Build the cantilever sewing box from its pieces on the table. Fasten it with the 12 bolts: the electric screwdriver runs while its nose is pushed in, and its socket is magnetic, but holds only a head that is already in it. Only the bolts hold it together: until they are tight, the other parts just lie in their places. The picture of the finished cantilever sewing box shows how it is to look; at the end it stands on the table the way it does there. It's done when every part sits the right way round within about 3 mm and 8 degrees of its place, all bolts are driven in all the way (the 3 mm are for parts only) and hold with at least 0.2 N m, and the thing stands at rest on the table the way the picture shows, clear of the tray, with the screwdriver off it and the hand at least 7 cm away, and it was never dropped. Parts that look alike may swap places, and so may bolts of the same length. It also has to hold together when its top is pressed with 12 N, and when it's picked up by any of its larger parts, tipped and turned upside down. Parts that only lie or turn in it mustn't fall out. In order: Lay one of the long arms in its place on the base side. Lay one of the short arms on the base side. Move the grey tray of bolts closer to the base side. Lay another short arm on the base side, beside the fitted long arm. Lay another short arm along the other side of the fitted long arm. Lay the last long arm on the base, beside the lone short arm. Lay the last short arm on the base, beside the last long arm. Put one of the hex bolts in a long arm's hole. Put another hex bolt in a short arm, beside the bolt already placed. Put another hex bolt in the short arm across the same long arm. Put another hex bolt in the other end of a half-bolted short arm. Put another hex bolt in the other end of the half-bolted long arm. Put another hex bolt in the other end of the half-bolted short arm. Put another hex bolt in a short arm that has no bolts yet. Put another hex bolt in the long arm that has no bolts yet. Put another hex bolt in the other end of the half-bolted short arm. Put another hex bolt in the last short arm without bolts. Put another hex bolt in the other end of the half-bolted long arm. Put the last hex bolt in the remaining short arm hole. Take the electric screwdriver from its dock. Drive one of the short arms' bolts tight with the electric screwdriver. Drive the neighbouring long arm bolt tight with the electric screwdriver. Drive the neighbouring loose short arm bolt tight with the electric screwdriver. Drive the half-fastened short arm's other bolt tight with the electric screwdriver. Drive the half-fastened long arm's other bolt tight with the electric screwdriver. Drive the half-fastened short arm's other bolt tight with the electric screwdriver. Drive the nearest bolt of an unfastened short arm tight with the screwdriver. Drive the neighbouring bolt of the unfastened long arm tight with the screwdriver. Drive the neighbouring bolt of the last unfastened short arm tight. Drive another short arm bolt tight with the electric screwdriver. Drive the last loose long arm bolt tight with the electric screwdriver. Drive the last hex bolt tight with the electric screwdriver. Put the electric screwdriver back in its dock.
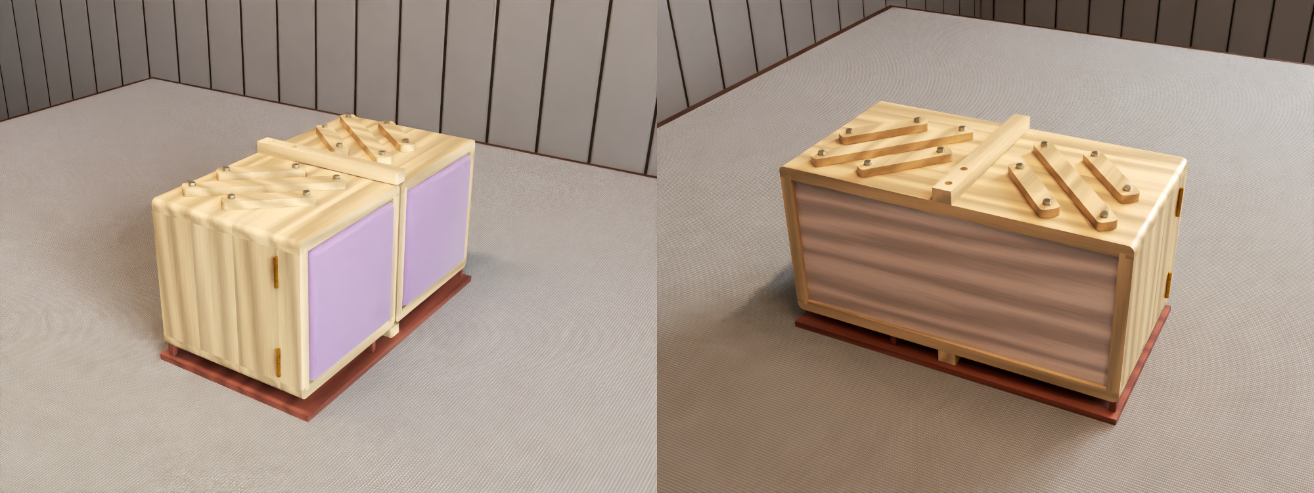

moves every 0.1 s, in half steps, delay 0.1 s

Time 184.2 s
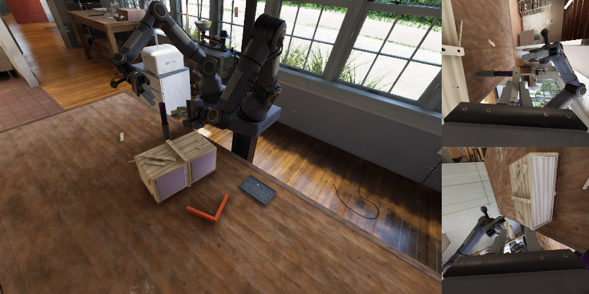C541 R430612440565555447468583547039e423542532 L459615428429537559488410542015e538534429

R456596504543510534500 L472536444439518476500
R459598504539510532494 L472538444441520475500
R463600503536510532500 L472538444442522474500
R466598503533510532500 L475534445444526472500
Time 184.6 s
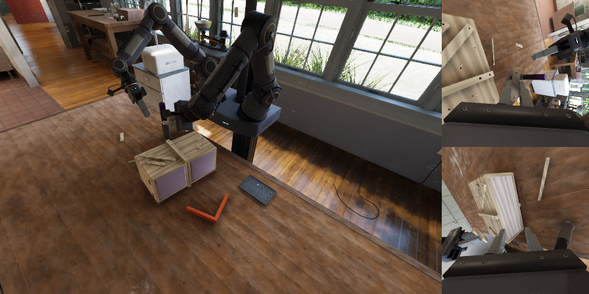C541 R421633441546581463456557570036e424543521 L453623416446571545483439577015e529534435

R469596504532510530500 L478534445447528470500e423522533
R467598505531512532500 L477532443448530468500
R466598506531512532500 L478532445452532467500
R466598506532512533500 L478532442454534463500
